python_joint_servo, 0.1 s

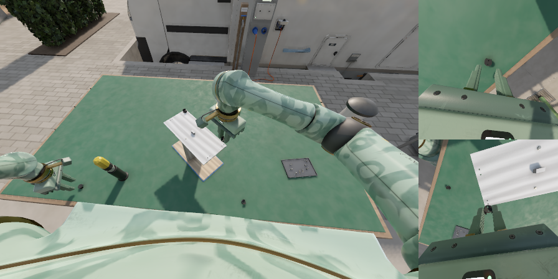R joints 68 14 -73 102 114 -131 -9, 401 -19 254, 1 0 -100, 68 74 0, 19. L joints 54 88 -107 79 115 -40 -68, 225 626 56, 0 0 -100, -88 -47 0, 31. Torso joints 410. Base. Head 5 57. Camera 113 7 674, 54 5 -84, 9 -100 0
right.servo_j([1.187, 0.252, -1.270, 1.774, 1.998, -2.295, -0.159])
right.gripper.move(0.019)
left.servo_j([0.949, 1.530, -1.870, 1.373, 2.008, -0.699, -1.185])
left.gripper.move(0.031)
torso.move(0.410)
base.move(0.000, 0.000, 0.000)
head.move(0.094, 0.991)

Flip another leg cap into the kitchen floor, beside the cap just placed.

right.servo_j([1.180, 0.250, -1.269, 1.770, 1.989, -2.293, -0.169])
right.gripper.move(0.000)
left.servo_j([0.943, 1.519, -1.873, 1.361, 2.015, -0.691, -1.193])
left.gripper.move(0.028)
